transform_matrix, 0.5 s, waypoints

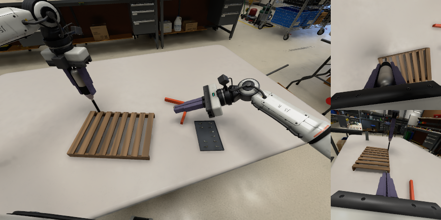R 525 1 98, 0 88 -47, 100 0 0, 2. L 529 369 158, -1 -3 -100, 0 -100 3, 36. Base. Head 6 48. Camera 148 9 508, 67 7 -74, 11 -99 0
right matrix: -0.003 1.000 0.001 0.525 0.474 0.001 0.880 0.001 0.880 0.003 -0.474 0.098; gripper: 0.002
left matrix: 1.000 0.004 -0.009 0.529 0.004 -1.000 -0.030 0.369 -0.009 0.030 -1.000 0.158; gripper: 0.036
base: 0.000 0.000 0.000
head: 0.111 0.838

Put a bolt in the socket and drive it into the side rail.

right matrix: -0.002 1.000 0.000 0.525 0.476 0.001 0.880 0.000 0.880 0.002 -0.476 0.098; gripper: 0.000
left matrix: 1.000 -0.003 -0.007 0.529 -0.003 -1.000 -0.003 0.368 -0.007 0.003 -1.000 0.154; gripper: 0.000
